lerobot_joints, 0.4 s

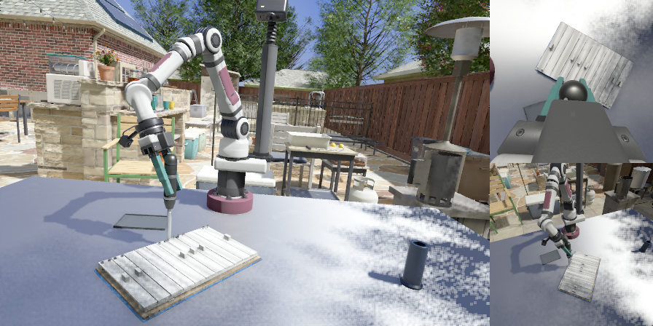R joints 36 26 106 9 70 -145, 344 -124 162, 13 41 -90, 95 -30 0, 31. Camera 1064 57 396, -98 -1 -21, -3 100 7
{"j1.pos": 35.7, "j2.pos": 25.8, "j3.pos": 106.3, "j4.pos": 9.3, "j5.pos": 70.3, "j6.pos": -144.7, "grip.pos": 39}

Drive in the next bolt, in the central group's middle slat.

{"j1.pos": 35.8, "j2.pos": 26.7, "j3.pos": 107.0, "j4.pos": 10.5, "j5.pos": 68.5, "j6.pos": -145.2, "grip.pos": 0}
